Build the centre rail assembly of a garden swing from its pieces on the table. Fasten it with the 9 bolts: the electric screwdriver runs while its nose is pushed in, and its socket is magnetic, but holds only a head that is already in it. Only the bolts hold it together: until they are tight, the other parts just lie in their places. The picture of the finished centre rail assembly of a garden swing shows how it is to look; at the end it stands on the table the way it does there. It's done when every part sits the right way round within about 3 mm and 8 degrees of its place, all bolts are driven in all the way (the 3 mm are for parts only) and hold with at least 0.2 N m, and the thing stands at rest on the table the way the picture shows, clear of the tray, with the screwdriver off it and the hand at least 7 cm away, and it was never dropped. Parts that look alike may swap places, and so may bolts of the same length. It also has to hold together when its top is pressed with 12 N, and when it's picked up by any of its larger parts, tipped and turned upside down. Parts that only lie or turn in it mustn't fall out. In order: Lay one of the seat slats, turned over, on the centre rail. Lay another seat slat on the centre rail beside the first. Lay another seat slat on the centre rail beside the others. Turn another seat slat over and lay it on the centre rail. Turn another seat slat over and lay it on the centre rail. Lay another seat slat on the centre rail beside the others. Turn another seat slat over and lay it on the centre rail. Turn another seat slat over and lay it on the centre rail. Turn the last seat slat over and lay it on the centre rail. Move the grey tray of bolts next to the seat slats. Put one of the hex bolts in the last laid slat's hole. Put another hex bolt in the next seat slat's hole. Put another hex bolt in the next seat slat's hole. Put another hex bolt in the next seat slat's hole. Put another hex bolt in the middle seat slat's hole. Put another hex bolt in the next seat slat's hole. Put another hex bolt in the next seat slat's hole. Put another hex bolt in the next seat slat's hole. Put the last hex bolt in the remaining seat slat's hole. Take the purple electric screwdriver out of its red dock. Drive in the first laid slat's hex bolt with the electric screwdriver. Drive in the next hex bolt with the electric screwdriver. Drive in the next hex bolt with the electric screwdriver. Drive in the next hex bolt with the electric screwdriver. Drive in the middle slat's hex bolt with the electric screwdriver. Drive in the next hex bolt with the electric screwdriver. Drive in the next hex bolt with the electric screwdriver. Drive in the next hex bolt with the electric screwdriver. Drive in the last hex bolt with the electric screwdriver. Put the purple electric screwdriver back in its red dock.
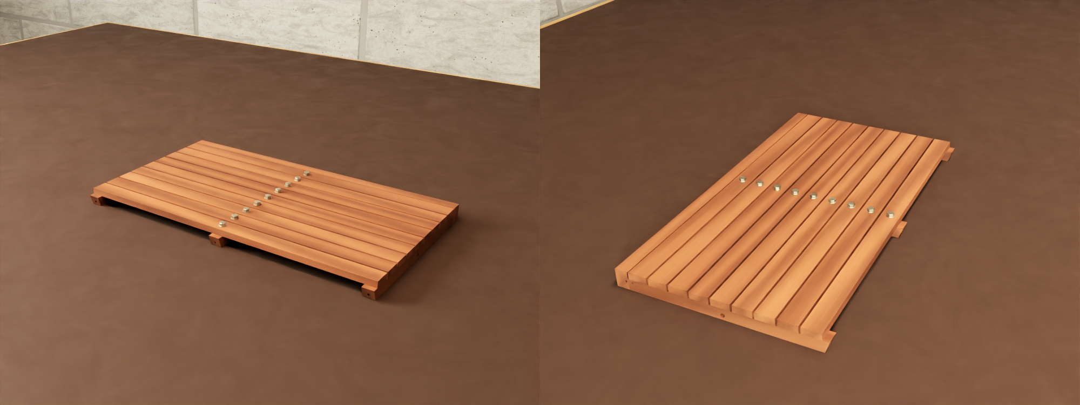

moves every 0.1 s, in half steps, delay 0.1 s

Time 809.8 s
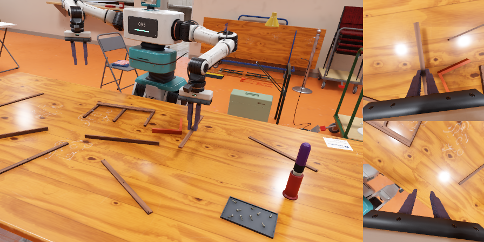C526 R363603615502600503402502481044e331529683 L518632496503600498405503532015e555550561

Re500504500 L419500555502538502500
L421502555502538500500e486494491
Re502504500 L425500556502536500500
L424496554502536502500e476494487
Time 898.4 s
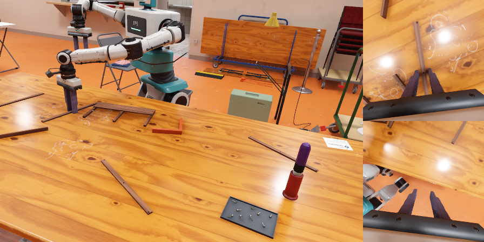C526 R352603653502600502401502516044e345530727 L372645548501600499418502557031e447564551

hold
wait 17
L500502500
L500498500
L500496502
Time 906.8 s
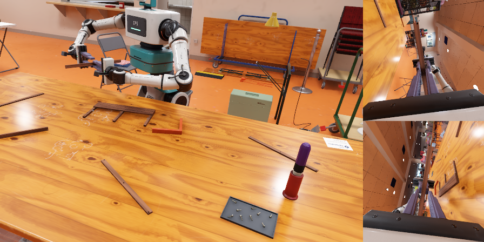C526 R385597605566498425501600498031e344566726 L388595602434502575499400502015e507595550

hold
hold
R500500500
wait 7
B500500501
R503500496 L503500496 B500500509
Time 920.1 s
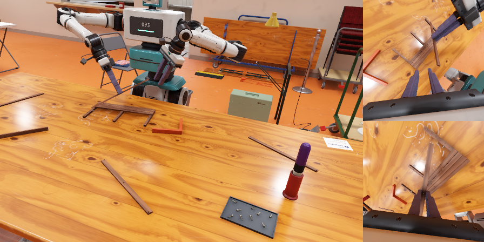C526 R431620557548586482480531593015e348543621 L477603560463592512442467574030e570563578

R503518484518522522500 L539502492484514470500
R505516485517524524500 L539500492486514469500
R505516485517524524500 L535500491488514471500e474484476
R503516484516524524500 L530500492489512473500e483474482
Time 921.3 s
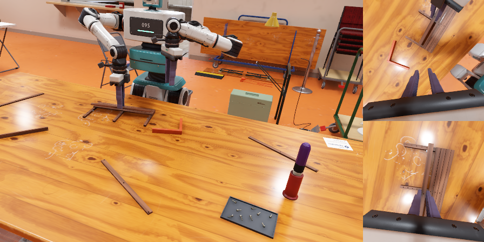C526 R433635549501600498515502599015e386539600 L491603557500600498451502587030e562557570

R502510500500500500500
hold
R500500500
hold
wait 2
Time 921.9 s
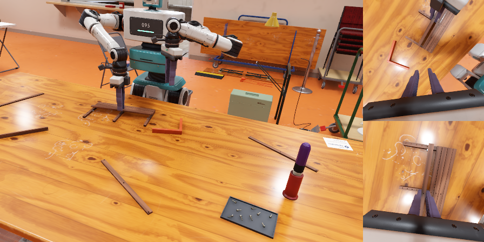C526 R433637549501600498515502599015e386541600 L491603557500600498451502587030e562557570

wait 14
R501504504
R500508508
R500510510
R500510510
R499510506
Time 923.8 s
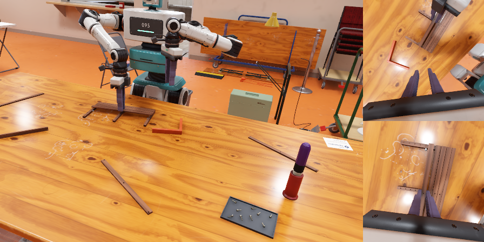C526 R433638551501600498515502599015e386541600 L491603557500600498451502587030e562557570

R499508504
hold
hold
R500500500
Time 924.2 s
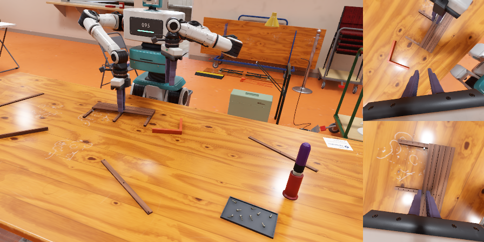C526 R433640552501600498515502599015e385542600 L491603557500600498451502587030e562557570

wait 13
R500500500500500500515
R500500500500500500506
hold
hold
hold
hold
R498496500500500500510
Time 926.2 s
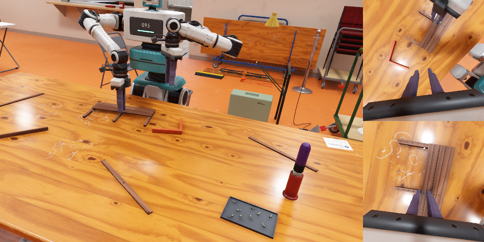C526 R433640552501600498515502599021e385542600 L491603557500600498451502587030e562557570

R498482500
R500468500500500500523
R500464500
R500468502
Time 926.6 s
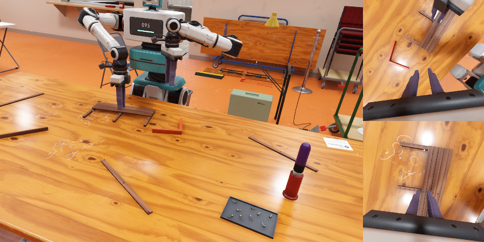C526 R433635552501600497515502599033e385539600 L491603557500600498451502587030e562557570

R502480500
hold
hold
hold
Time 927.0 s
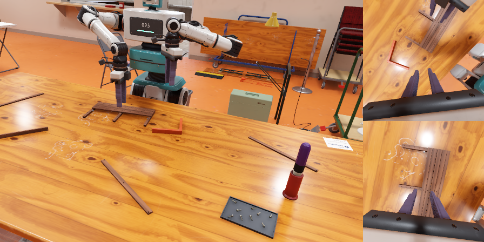C526 R433632552501600498515502599044e384537601 L491603557500600498451502587030e562557570

hold
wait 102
R495494503500496500500
R488484508500490500500
R481478514500482500500
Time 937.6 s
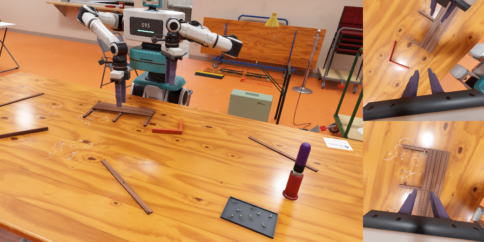C526 R432631552501600498513502599044e384537601 L491603557500600498451502587030e562557570

R473474523500472500500
R467476530500464500500
R460478535500460500500
R458480536502456500500
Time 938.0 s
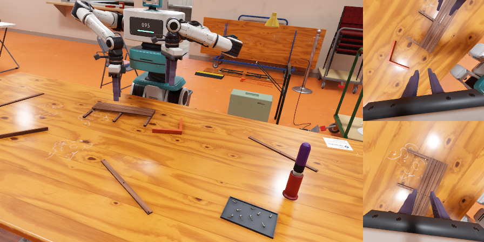C526 R426626558502600497490503599044e376532604 L491603557500600498451502587030e562557570

R455480538502456500500
R455482538500456500500
R455484538500456500500
R458482536502458500500
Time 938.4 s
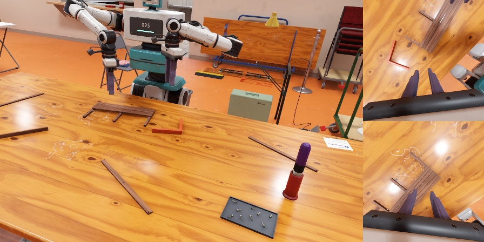C526 R415621566503600498457503590044e364529611 L491603557500600498451502587030e562557570

R460480537502458500500
R458478536502456500500
R456478536502456500500
R456480536500456500500
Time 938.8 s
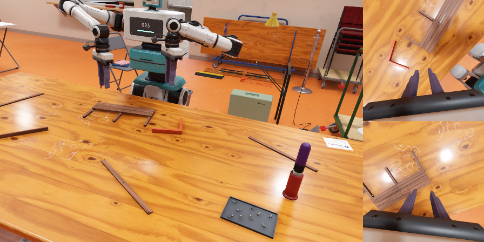C526 R405617574503600499429503570044e354527620 L491603557500600498451502587030e562557570

R458482536500456500500
R458482536502456500500
R453482537502458502500
R453482537500458500500e467494550
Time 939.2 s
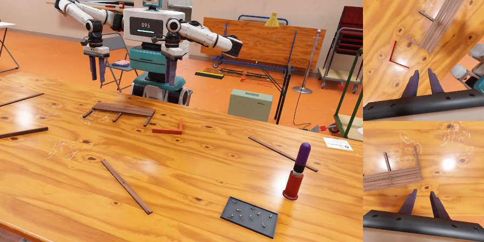C526 R395612581503600500410503543044e345527630 L491603557500600498451502587030e562557570

R456482536502456500500
R458482536502456500500
R458484536500456500500
R456480536500456500500
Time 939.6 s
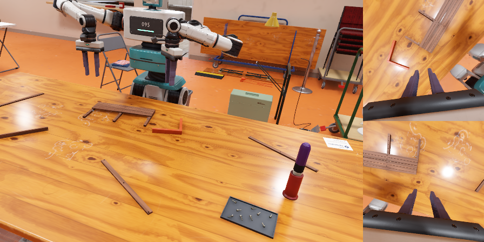C526 R385608589503600501401503510044e337526642 L491604557500600498451502587030e562556570

R456478534502456500500
R461482533502460500500
R466486528502464502500
R473488523500472502500
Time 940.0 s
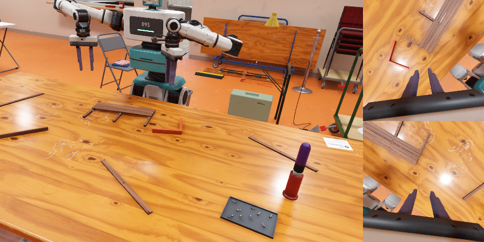C526 R376604596502600502402503478044e332529655 L491603557500600498451502587030e562556570

R483492515500482500500
R490496508502490500500
R495498503
hold
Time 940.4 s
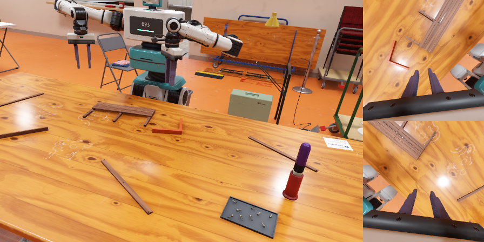C526 R373603599502600502406502466044e330530660 L491603557500600498451502587030e562556570

R500500500500500500500
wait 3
R500500498 L502500500500498498500 B500500506
R508500489500496500500 L514500503500496498500 B500500520
R520500473500492500500 L531500507500492500500 B500500536
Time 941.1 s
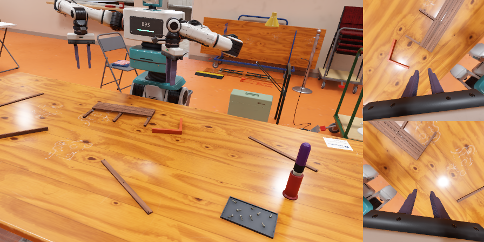C526 R374602597502600502407502464044e330530659 L492603558501600498449502586030e562556571

R530500465500488500500 L544502513500488502500 B500500550
R534500466500488500500e522484455 L543500517500488500500 B500500560
R530500474500490500500 L536500516500490500500 B500500565
R520500482500494500500 L524500511500494500500 B500500564
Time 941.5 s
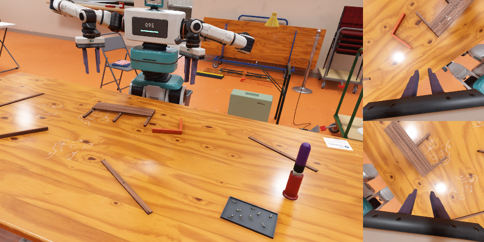C526 R393603577501600503418503442044e337528632 L518603568501600498430502571030e582555593

R508500493 B500500558
R491500504498502500500 L493500496500502500500 B500500547
R477500514498506500500 L479500485500506500500 B500500532
R465500519498510500500 L466500477502510498500 B500500516
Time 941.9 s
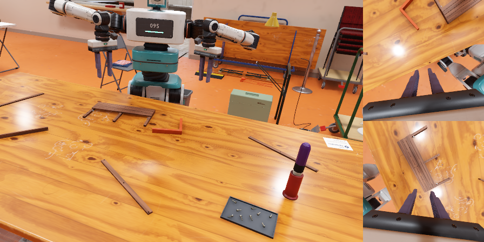C526 R410603566500600503429502429044e347527607 L534604578501600498418502558030e595555618

R458500524500512500500 L461498471500512498500
R461500522500512500500 L464498474500512500500
R474500517500508500500 L475500483500508500500
R490500510 L488502491
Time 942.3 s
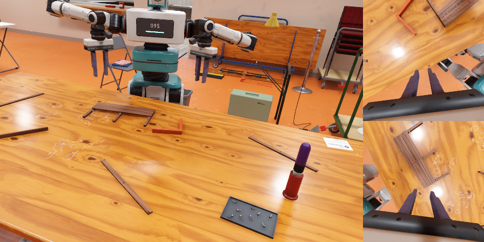C526 R403603570501600502425502434044e342530612 L528603574501600499423502563030e590556612

hold
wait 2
R498500500
hold
R500500500
